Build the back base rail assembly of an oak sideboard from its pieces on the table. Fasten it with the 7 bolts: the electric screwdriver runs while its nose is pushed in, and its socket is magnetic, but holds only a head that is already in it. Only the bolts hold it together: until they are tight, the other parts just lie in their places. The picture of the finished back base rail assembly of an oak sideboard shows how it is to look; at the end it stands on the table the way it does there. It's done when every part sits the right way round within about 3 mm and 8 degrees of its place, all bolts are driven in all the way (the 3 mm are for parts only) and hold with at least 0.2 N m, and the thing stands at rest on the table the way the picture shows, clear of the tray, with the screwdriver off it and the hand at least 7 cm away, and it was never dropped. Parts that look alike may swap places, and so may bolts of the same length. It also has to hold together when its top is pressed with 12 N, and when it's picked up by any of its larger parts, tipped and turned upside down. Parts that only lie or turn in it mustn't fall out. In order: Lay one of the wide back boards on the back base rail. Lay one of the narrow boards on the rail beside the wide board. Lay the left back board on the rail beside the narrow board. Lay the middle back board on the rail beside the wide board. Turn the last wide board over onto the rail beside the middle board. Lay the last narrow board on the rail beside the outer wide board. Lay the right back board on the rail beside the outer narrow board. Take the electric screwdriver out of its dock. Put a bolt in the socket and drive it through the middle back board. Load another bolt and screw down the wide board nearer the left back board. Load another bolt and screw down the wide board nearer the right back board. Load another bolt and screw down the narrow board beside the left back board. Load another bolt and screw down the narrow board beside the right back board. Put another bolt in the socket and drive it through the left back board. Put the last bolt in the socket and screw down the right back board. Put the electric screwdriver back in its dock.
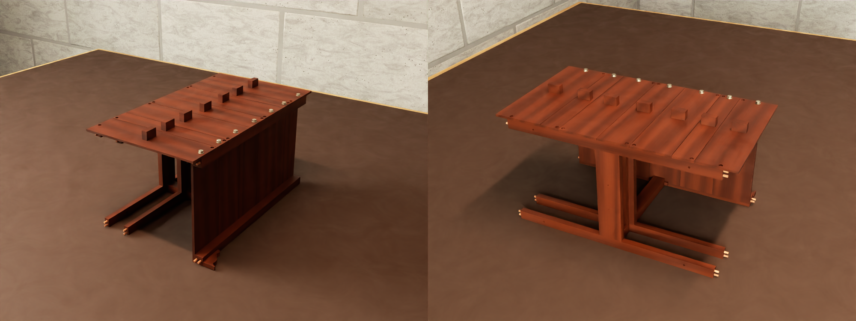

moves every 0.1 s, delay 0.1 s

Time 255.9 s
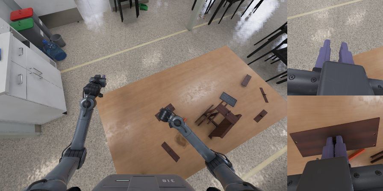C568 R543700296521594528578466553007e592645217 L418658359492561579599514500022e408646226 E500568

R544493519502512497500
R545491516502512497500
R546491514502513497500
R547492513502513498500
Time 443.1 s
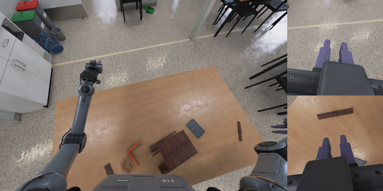C568 R719671258503600501475502403023e632612228 L417646376489548587599516504022e412642238 E500568

R502515501e507533509 L500514501e490541510
R502509501e507526509 L500508501e490534510
Re506517508 Le491525508
Re505510506 Le493517506
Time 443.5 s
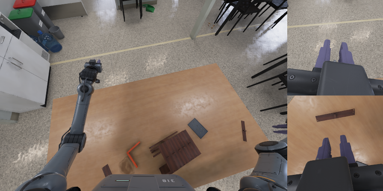C568 R719667257502600501475502403023e633612229 L417643376489548587599516504022e410642240 E500568

hold
hold
hold
hold
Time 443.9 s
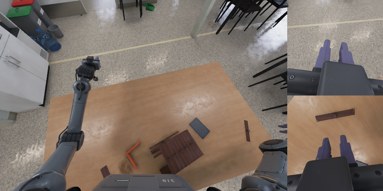C569 R717659256501600501474501403023e631606228 L414635374489548587599516504022e406637240 E500568

hold
R500501500 L500502500
R500505500e500505500 L500505500e500505500
R500511500e500511500 L500511500e500511500
